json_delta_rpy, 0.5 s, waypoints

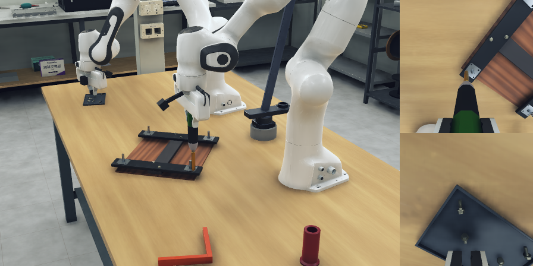R 506 -708 33, 0 0 -100, -36 93 0, 9. L 373 218 201, 1 -1 -100, 0 -100 1, 30. Camera 908 1616 789, -34 -86 -39, -93 38 -1

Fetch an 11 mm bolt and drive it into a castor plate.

{"left": {"position": {"x": -1.0, "y": -0.2, "z": -5.1}, "rotation": {"roll": 0.0, "pitch": -0.3, "yaw": 0.0}, "grip": 0.00}}
